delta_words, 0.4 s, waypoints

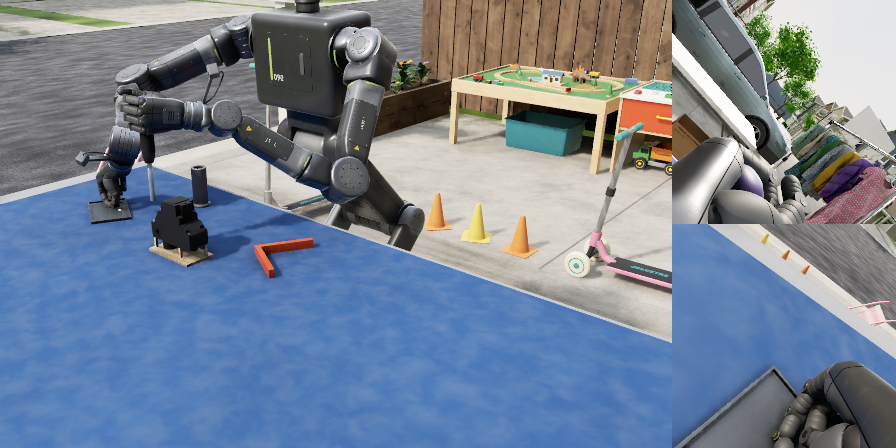R -581 664 1742, 0 100 0, -63 0 78, 0, tips 17 41 107, 19 54 108, 6 43 74, -10 40 66, -21 39 60. L -457 330 1505, -94 -11 33, 31 13 94, 0, tips 35 -63 103, 20 -36 69, 5 -35 69, -9 -31 64, -22 -32 59. Base. Camera 1423, 0 38 93, 100 0 0

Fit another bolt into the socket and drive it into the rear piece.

R right 1 down 2 tipaway 0t501505497i501496498m500500497r500500497l500500497 L right 0 tipaway 0t499498499i501490487m500491492r499490490l501492488 B500500500
